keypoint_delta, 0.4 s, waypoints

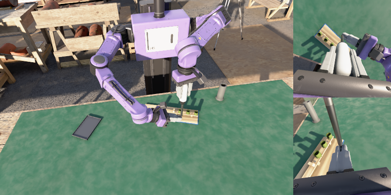R 113 698 578, 89 43 18, 20 0 -98, 2. L 126 531 579, 1 100 2, -93 1 -37, 32. Base. Camera 779, -5 68 73, 100 7 0

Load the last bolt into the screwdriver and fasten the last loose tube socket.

R500499500501500496500499505 L500499502529500512470501489 B500500501
